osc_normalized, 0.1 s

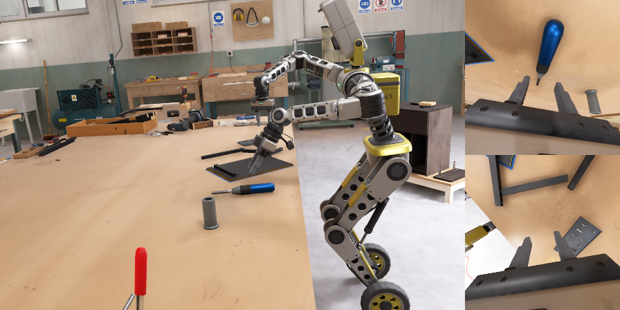R 462 -188 124, 0 0 -100, 97 -26 0, 45. L 467 473 95, 54 11 -84, -19 98 1, 50. Base. Camera 317 1846 521, 15 -95 -26, -99 -13 -8

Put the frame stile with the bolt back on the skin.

[0.000, 0.000, 0.000, 0.000, 0.000, 0.000, 0.17, 0.000, 0.000, 0.051, 0.000, 0.000, 0.000, 0.09, 0.000, 0.000, 0.000]
